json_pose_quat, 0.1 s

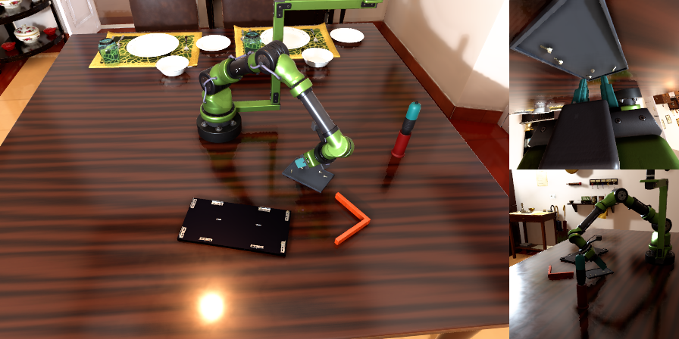R 250 278 38, -56 -31 -77, 48 -88 0, 25. Camera 1111 41 865, -71 6 -70, 9 100 0
{"arm": {"position": [0.250, 0.278, 0.038], "rotation": [0.085, 0.911, 0.230, -0.332], "gripper": 0.025}}

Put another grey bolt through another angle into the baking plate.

{"arm": {"position": [0.250, 0.278, 0.037], "gripper": 0.020}}
